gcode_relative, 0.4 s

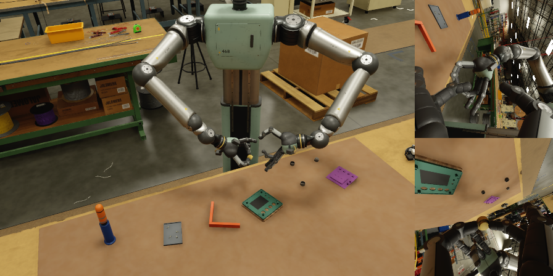R 435 79 200, -18 78 -60, -95 1 30, 17, tips 0 -19 129, 23 78 145, 0 15 131, -23 78 145. L 474 125 299, 2 -98 -19, -27 -18 94, 47, tips 0 36 134, 23 -102 129, 0 -28 131, -23 -102 129. Base. Camera 1637 118 1190, -79 -15 -59, -15 99 -5

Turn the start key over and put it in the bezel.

T1 G91 G1 X24.6 Y8.7 Z39.6 A20.6 B-17.0 C6.8 S2.3
T2 G91 G1 X5.0 Y2.5 Z-22.8 A-5.5 B-1.2 C-0.3 S23.9
T2 M100 (thumb) 0.0 -7.0 1.1
T2 M100 (index) 0.0 5.0 4.0
T2 M100 (middle) 0.0 16.7 -6.3
T2 M100 (ring) 0.0 5.0 4.0
